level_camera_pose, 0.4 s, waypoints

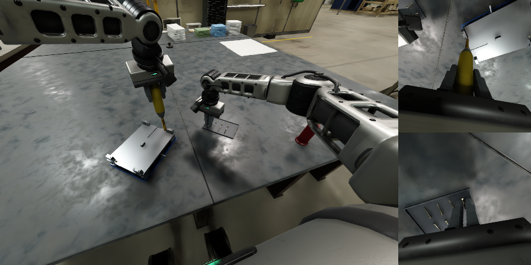R 44 440 470, 0 100 0, -85 0 53, 8. L -140 250 400, -14 95 26, -88 0 -47, 34. Base. Head -18 47. Camera 455, 0 73 68, 100 0 0
R511610367500600500415500553008 L465563350486595526412500453034 B500500500 E500500

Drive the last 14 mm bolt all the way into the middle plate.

R511610368500600500415500553009 L465564350486596526412500453000
